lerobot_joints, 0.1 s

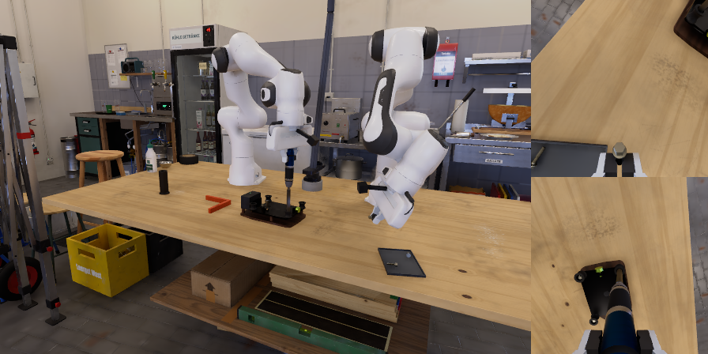R joints 9 21 41 109 -17 55 -17, 485 90 1008, 0 1 -100, 97 -26 0, 30. L joints -5 15 -5 138 50 42 68, 530 391 864, 5 -49 -87, -87 -45 21, 4. Camera 1516 541 1229, -86 -45 -25, -47 88 0
{"right_j1.pos": 9.0, "right_j2.pos": 21.3, "right_j3.pos": 41.0, "right_j4.pos": 109.1, "right_j5.pos": -16.9, "right_j6.pos": 54.9, "right_j7.pos": -17.4, "right_grip.pos": 37, "left_j1.pos": -5.3, "left_j2.pos": 15.0, "left_j3.pos": -4.7, "left_j4.pos": 137.6, "left_j5.pos": 49.9, "left_j6.pos": 41.8, "left_j7.pos": 68.4, "left_grip.pos": 5}

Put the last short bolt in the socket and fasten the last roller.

{"right_j1.pos": 8.9, "right_j2.pos": 21.5, "right_j3.pos": 40.9, "right_j4.pos": 109.6, "right_j5.pos": -17.0, "right_j6.pos": 54.2, "right_j7.pos": -17.5, "right_grip.pos": 0, "left_j1.pos": -10.2, "left_j2.pos": 12.9, "left_j3.pos": -2.2, "left_j4.pos": 139.4, "left_j5.pos": 59.9, "left_j6.pos": 54.7, "left_j7.pos": 52.4, "left_grip.pos": 0}
